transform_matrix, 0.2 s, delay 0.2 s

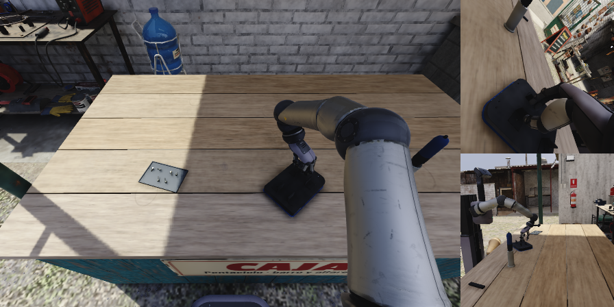R 519 -234 67, 0 0 -100, -75 -66 0, 20, tips 13 23 105, 20 55 106, 5 55 105, -8 34 55. Base. Head 0 50. Camera 128 -1 602, 64 0 -77, 0 -100 0
matrix: 0.658 -0.753 -0.005 0.519 -0.753 -0.658 0.002 -0.234 -0.005 0.002 -1.000 0.067; gripper: 0.020; thumb: 0.013 0.023 0.105; index: 0.020 0.055 0.106; middle: 0.005 0.055 0.105; ring: -0.008 0.034 0.055
base: 0.000 0.000 0.000
head: -0.001 0.871

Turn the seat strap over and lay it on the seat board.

matrix: 0.658 -0.753 -0.006 0.519 -0.753 -0.658 0.002 -0.234 -0.005 0.003 -1.000 0.067; gripper: 0.040; thumb: 0.013 0.001 0.106; index: 0.017 0.079 0.106; middle: 0.004 0.038 0.083
